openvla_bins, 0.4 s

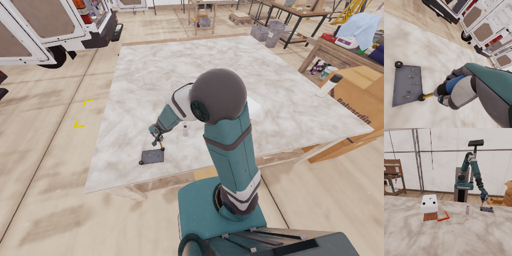R -194 56 757, 8 57 82, -77 -48 41, 28, tips 16 28 124, 24 72 125, 6 70 125. Base. Camera 801, 0 -59 -80

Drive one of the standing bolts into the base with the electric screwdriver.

128 119 115 128 128 128 35 128 128 128 128 128 128 128 128 128 128 128 128
